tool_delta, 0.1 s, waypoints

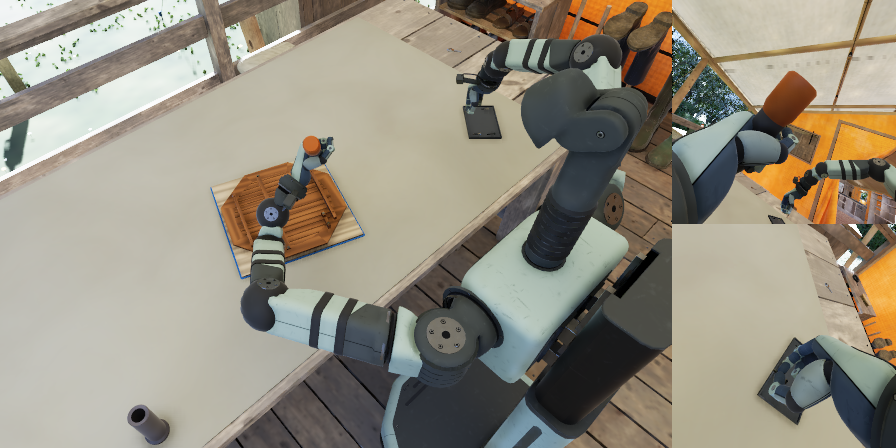R 349 915 1113, -16 95 -26, 8 27 96, 0, tips 15 32 91, 16 44 91, 6 37 58, -8 34 52. L -19 703 759, 96 -19 19, 26 54 -80, 0, tips 29 -53 87, 17 -31 58, 5 -30 57, -8 -28 52. Base. Camera 994, -3 79 62, 100 4 0

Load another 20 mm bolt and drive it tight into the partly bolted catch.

R521483501506504509500t500501500i500499499m500500500r500500499 L516500545493506515501t499498498i501492489m500491490r500490493 B500500501
